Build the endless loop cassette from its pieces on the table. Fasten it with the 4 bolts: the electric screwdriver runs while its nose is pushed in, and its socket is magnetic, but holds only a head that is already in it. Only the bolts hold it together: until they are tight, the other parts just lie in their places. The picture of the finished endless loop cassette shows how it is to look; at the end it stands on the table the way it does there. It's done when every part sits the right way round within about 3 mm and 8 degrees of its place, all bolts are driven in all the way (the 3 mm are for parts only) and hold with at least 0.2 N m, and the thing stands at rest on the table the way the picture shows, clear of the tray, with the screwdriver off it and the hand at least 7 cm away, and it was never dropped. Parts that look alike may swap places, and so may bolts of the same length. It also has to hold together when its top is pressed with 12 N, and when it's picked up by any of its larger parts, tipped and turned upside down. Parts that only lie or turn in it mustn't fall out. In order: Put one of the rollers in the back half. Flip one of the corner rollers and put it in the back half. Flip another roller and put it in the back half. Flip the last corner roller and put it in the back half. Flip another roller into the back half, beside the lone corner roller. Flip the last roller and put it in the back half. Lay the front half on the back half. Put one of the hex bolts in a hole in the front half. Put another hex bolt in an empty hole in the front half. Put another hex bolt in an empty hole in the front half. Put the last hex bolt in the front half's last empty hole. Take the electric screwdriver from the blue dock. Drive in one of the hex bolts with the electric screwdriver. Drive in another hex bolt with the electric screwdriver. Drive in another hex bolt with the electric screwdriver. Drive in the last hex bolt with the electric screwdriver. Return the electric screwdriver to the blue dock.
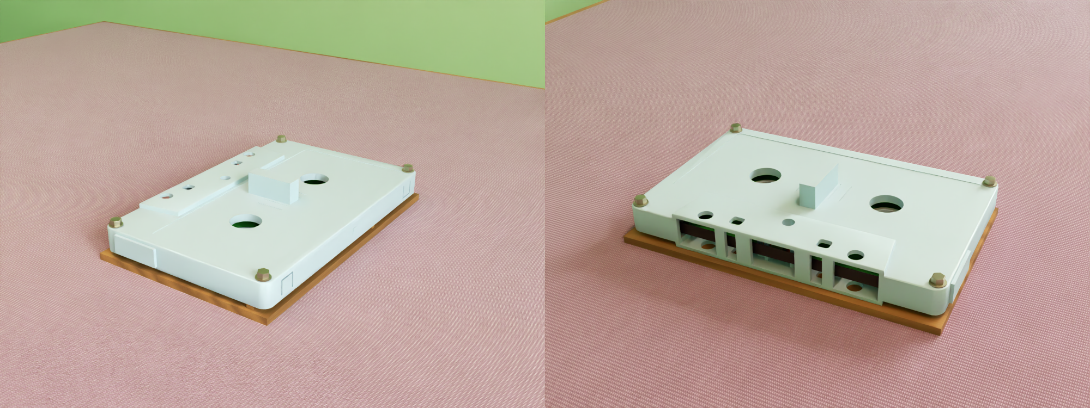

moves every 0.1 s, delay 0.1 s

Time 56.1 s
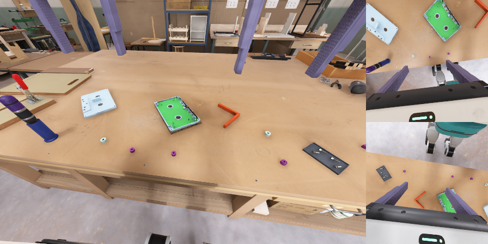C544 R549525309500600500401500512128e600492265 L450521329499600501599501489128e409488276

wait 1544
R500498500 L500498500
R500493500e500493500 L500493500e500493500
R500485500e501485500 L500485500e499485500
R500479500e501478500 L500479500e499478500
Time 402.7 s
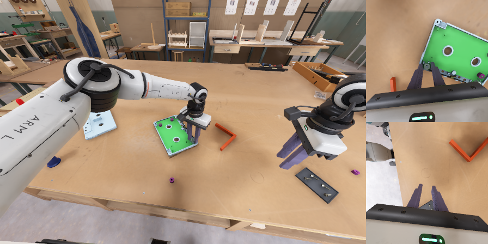C544 R590598302500600500529500596032e636526242 L516624346500600499416501555027e459530305

L500494500
L500496500
hold
hold
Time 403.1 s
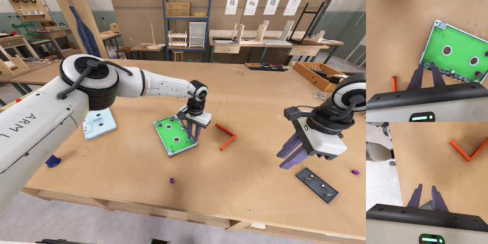C544 R590598302500600500529500596032e636526242 L516622346500600499416501555027e459529304

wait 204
R498500500499501500500 L500498500
R492501499499504500500 L498491500
R483502499499508499500 L493483498500501500500e493484498
R469501498498515499500e488492522 L479478493500503500500
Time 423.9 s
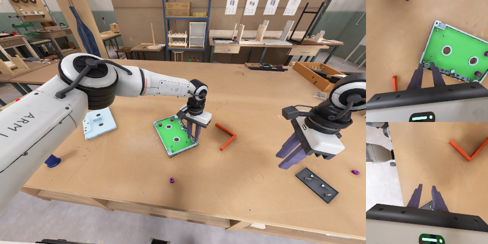C544 R587599302500600499533501594032e634526245 L516620345501600499416501555027e457525304

R459500498497520499500 L465476488500505500500
R454502498496523499500 L456477486500506500500
R452505497496524499500 L453481484499506501500
R451505498496525499500 L452483484499506501500
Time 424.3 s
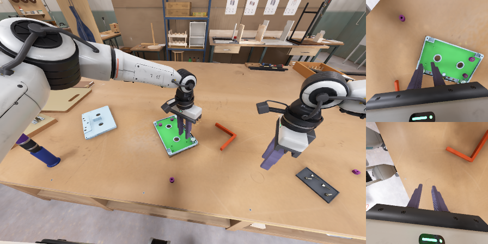C544 R572599301502600494557504582032e628522256 L503610341501600500420500560027e444515303

R449505498496525499503e468492534 L450485484499506500500
R448505497496524499500 L450487484499506500500
R449505497496524499500 L451489484499507501500e449500483
R450507496495524499500 L451490484499507501500
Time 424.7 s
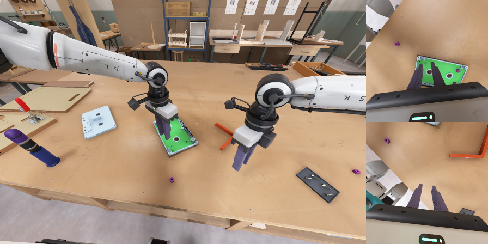C544 R550600300501599487583506556032e613518271 L482603334501600500426501567027e422508296

R450508497495524499503 L450493485499506501500
R450510496495524499503 L450495484500506501500e452513475
R450511496495523499503 L450496484500506501500
R450513497494522498495 L453497485499506500500
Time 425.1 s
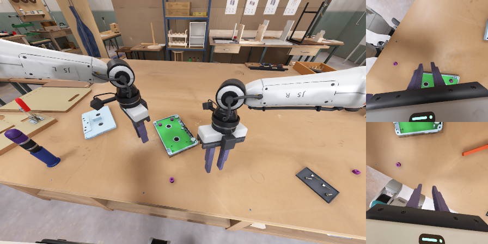C544 R528604298498598480597507522035e596519282 L460600326500600500433500574027e400511286

R451514499494522498500 L459497486499506500500e466519472
R452515499494523499500 L470498490499504501500
R454516498494522499500 L481499495499502501500
R461520499495519499500 L492499498
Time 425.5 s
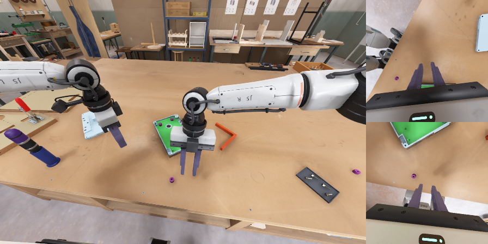C544 R504611296492595471598503483030e574526291 L442598320501600500440501580027e384519273

R470524499496516499500
R483521500497511500500 L500500500
R494515501e494506501
R499507501
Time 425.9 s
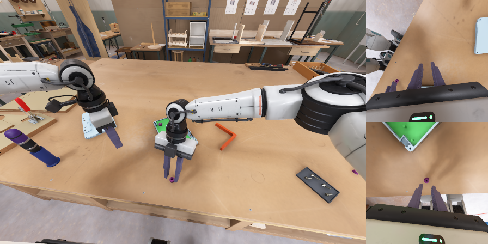C544 R493620296487594467593500463030e567532292 L440598320500600499440501580027e383519272

R500502500501500500500
R500500500
hold
hold
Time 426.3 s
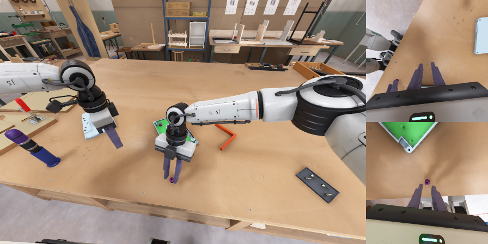C544 R492622296487594468593500463030e567532292 L440599320500600499440501580027e383519273

hold
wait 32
R500504501
R500510501
R500514501
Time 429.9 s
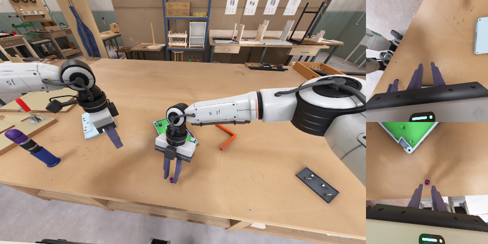C544 R492624296487594468593500463030e566533292 L440598320500600499440501580027e383519273

R499513500
R499509500
R500505500
hold
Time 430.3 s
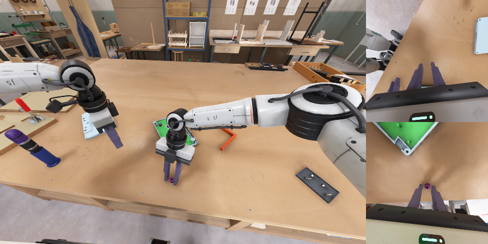C544 R492628296487594468593500463030e565536292 L440598320500600499440501580027e383519273

hold
R500499500500501500483
hold
R500500500
hold
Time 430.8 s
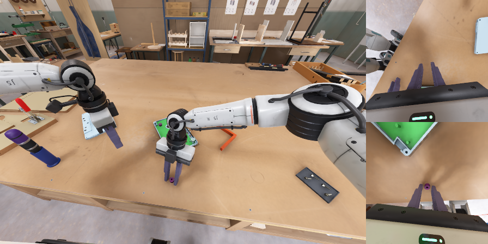C544 R492628296487594468593500462030e565536292 L440598320500600499440501580027e383519273

hold
hold
R500498500
R500493500
R500490500
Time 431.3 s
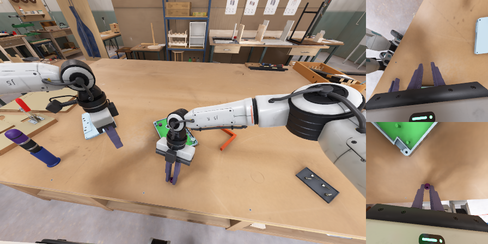C544 R492627296487594468593500462018e566536292 L440598320500600499440501580027e383519273

R500490500
R500492500
hold
hold
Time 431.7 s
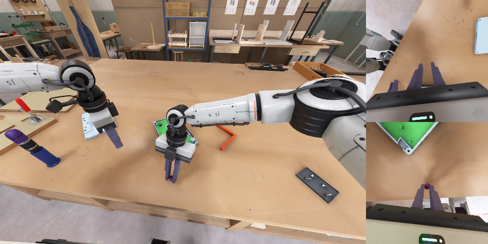C544 R492623296487594468593500462018e566533292 L440598320500600499440501580027e383519273

hold
hold
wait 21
R500497500500499501500 L502500500501501499500
R500489500500499502500 L508499501502502495500
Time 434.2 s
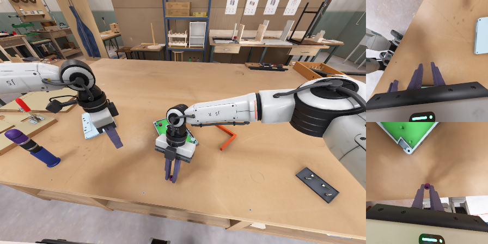C544 R492623296487594468593500463018e567533292 L441598320501600500440501580027e383519272

R503481502502499506500 L516498501503504490500
R509474506504498514500 L526497501504506484500
R513472511505497521500 L534495502505508479500
R516476513505497524500 L538494503506509476500
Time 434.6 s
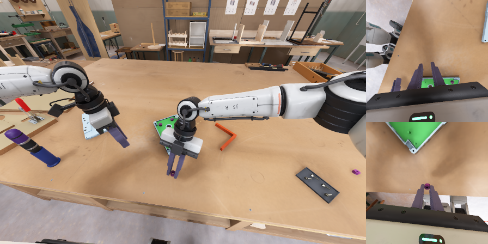C544 R495614298474592472592516465018e576530291 L450597321519598504447507584027e381522270

R517481514505497525500 L538493502506510475500
R517483514506497525500 L537492501506510475500
R518484514506496525500 L536492501506509475504
R519485514506496525500 L536493501506509475500
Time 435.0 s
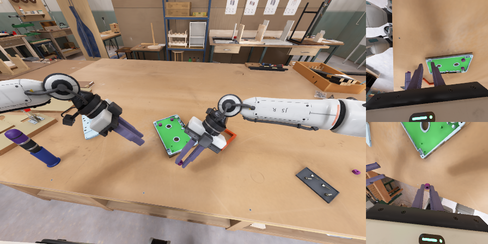C544 R502605304442578477581552473018e602537282 L466594321553584507464515592027e376529265

R519486514506497525500 L536494501506509474500
R519485513507497525500 L536495501506509474500
R520485512507496525500 L535495502507509475500
R521485512507496525500 L535496501507509475500
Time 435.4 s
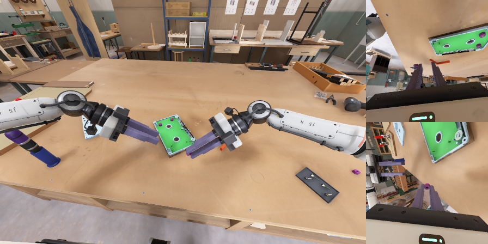C544 R512598311416550480553583484018e618555268 L484591322584554503486515598031e376538266

R520485512506497525500 L535497500506509475500
R518486512506497525500 L535497500507509475500e517531522
R514488512507496525500e489527498 L536496500507509475503
R505488512506496523500 L537496499506508477500
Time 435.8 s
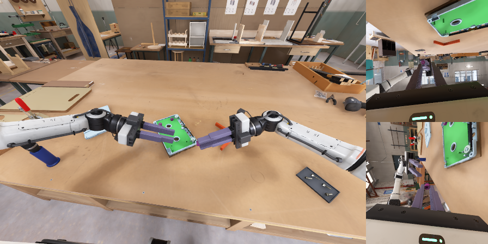C544 R520591317404517479518598495018e617567264 L499589322598520494505507600031e384550276

R496490510505497518500 L533497497505506481500
R489495506503499511500 L524498497503504488500
R488497503501500505500 L515498499502502494495
L507499499
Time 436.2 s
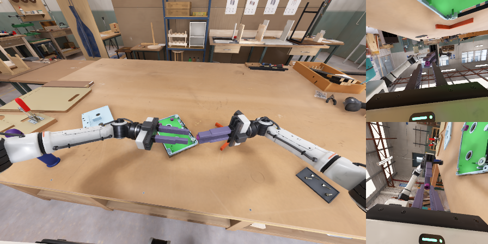C544 R517588320403500477500600499018e611573266 L510589321599501487513500599034e391561281

R498500500 L502500499
hold
hold
hold
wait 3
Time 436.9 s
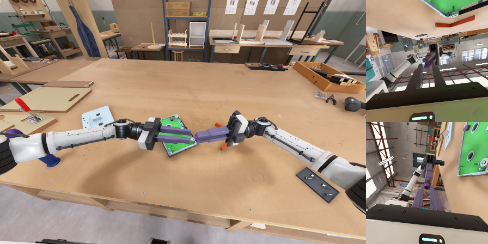C544 R516588320403500477500600499018e610573267 L511589321599501487513500599029e393562282

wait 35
L502500500
L507499499
L511499499
L511499498
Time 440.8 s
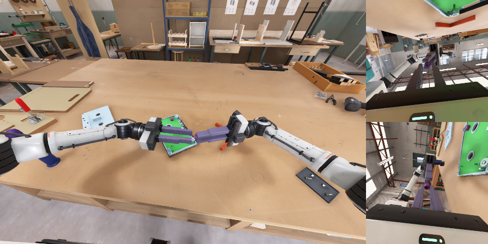C544 R516588320403500477500600499018e610573267 L514588321599501487513500599029e394562283

L509500498
hold
hold
L500500501500500500484
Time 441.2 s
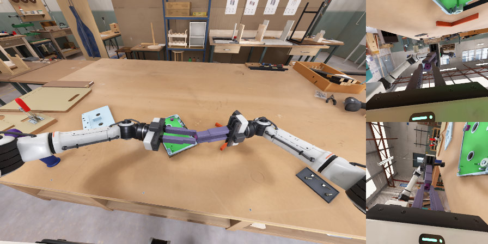C544 R516588320403500477500600499018e610573267 L516588320599501487513500599029e395563283

hold
L500500500
hold
hold
hold
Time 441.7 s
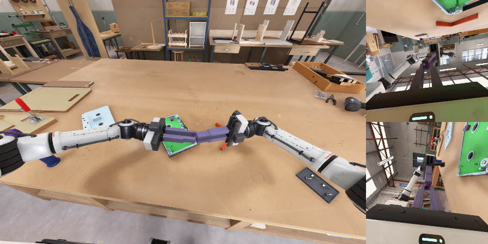C544 R516588320403500477500600499018e610573267 L516589321599501487513500599018e395563283

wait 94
R500500500500500500514
R500500500500500500511
hold
hold
hold
hold
R502500500 L499500500
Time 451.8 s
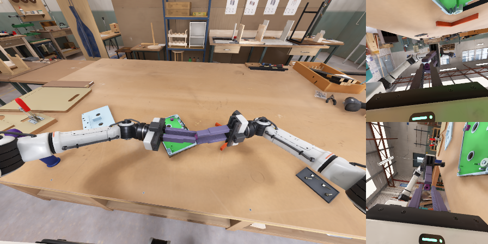C544 R516588320403500477500600499029e610573267 L516589321599501487513500599018e395563283

R509501499502500499500 L492499500500499501500
R518501497503499497500 L482498500501499503500
R532501496506498494500 L472495497502498508500
R544502496509498490500 L465491492503497514500
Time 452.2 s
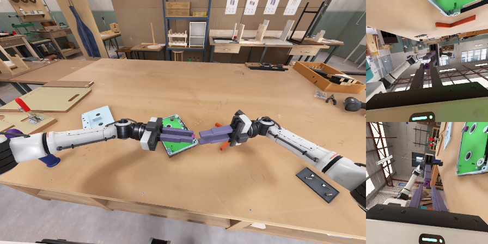C544 R520589319403502476502600502029e612572266 L512588321599503488512499599018e392561281

R548504495511497488500 L465488488505496516500
R545505494512496487500 L469487486505496517500
R544507495512496487500 L472489487504496517500
R544507495512497487500 L474492488503495517500
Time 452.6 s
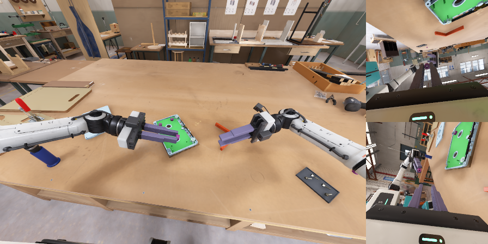C544 R542590317407525474520596521029e622562261 L496583315596529497505495600018e377543266

R544506496512497487500 L478497491503494517500
R544504497512496486500 L482503494502493516500
R545504498512496486500e512480490 L488511498501492516500
R545505498512497486500 L493516502501491515500
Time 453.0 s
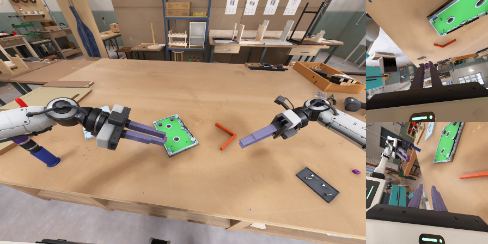C544 R560593316414545477535586537029e627557257 L488582312587549506498491600018e373538259

R547506498512496486500 L497517504501491512500
R548506498511495486500 L500516504501492509500
R550505498510495486500 L502514504500493507500e505493509
R552505496510495486500e507488489 L503512505500494505500
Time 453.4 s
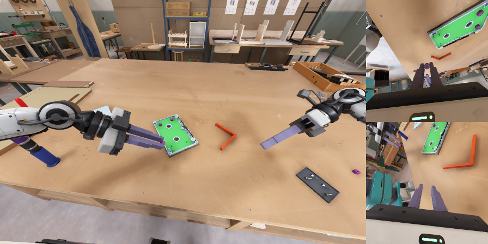C544 R583595315428568483550567556029e632549250 L486589313574565519486488598018e374534261

R554507495509494485500 L503514507500494506500e507494515
R554508495508494484500 L505519507499493508500
R554511495506493484500 L507525512497491511500
R554509496506493484500 L511524517496490513500e530487540
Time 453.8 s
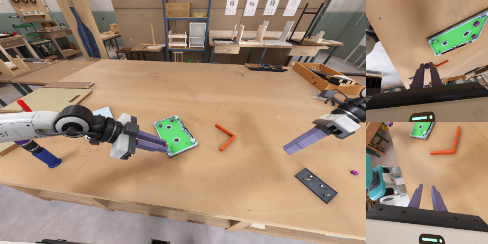C544 R607600313447584488557546568029e635546246 L488599316565572524477488597018e379534271

R554510496505492484500e502496497 L513522519495490515500
R555511496503492484500 L514519521494491515500e544486543
R554511496502492484500e500493502 L516518522493492515500
R555512495501492484500 L516517521492493515500
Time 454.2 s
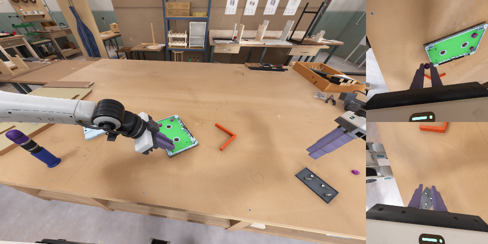C544 R631603312469594489557528577029e635543246 L494607325543587525467490594018e398526290

R556510495500492484500 L518510521491494514500
R555512495499492483500 L518510520490494514500
R556513496499491483500 L518509522491495514500
R557513495499491483500 L518509522491496514500
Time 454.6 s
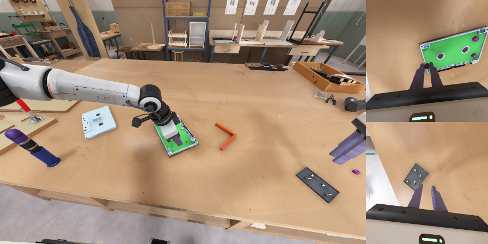C544 R652607310491599487553516583029e635542247 L501612333524596516460495592018e416524300

R557512494499492484500 L516511520491496513500
R555512494499492484500 L513512517492495511500
R549517496499492484500 L508513511495497508500
R540521498499493486500 L504512505498498505500
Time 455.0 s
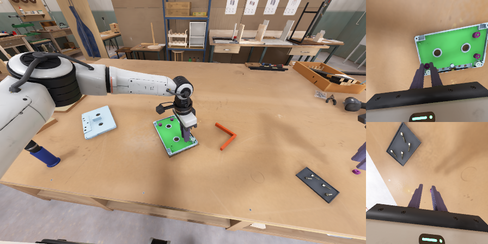C544 R680613307519597486543505590029e633543249 L508617342503600500454501589018e444530306

R524520499499495490500
R509516500500497494500 L500502502
R501509501 L499500501
R500503501
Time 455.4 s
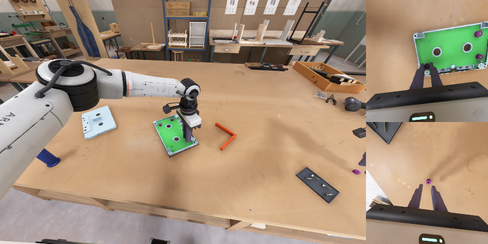C544 R689620307531594486537501593029e633546249 L509620343499600500453500588018e446531306

hold
hold
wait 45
L500501500
L500503500
